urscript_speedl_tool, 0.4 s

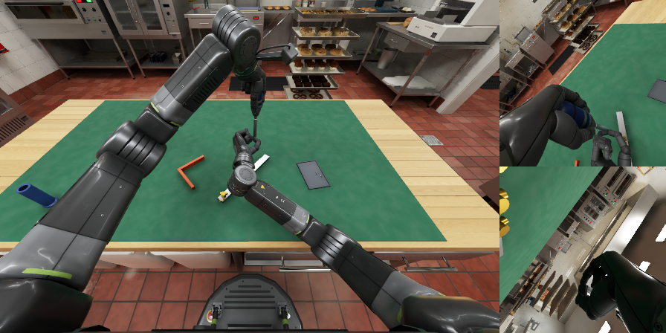R 23 402 488, 64 3 77, -77 0 64, 0, tips 18 41 106, 19 53 108, 7 44 66, -10 42 58, -22 40 54. L 21 274 483, 1 100 0, -28 0 -96, 24, tips 19 -26 124, 24 -64 125, 4 -65 125, -10 -43 56, -22 -42 50. Base. Head 0 46. Camera 588, 0 76 65, 100 0 0

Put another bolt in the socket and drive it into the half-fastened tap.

speedl(in_tool([-0.002, -0.002, 0.006, 0.00, 0.00, 0.00]), a=5) # right
rq_move(255) # right
set_thumb([0.000, 0.000, 0.000]) # right
set_index([0.000, 0.000, 0.000]) # right
set_middle([0.000, 0.000, 0.000]) # right
set_ring([0.000, 0.000, 0.000]) # right
set_little([0.000, 0.000, 0.000]) # right
speedl(in_tool([0.000, 0.000, 0.000, 0.00, 0.00, 0.00]), a=5) # left
rq_move(230) # left
set_thumb([0.000, 0.000, 0.000]) # left
set_index([0.000, 0.000, 0.000]) # left
set_middle([0.000, 0.000, 0.000]) # left
set_ring([0.000, 0.000, 0.000]) # left
set_little([0.000, 0.000, 0.000]) # left
set_base([0.000, 0.000, 0.000])
set_head([0.00, 0.00])
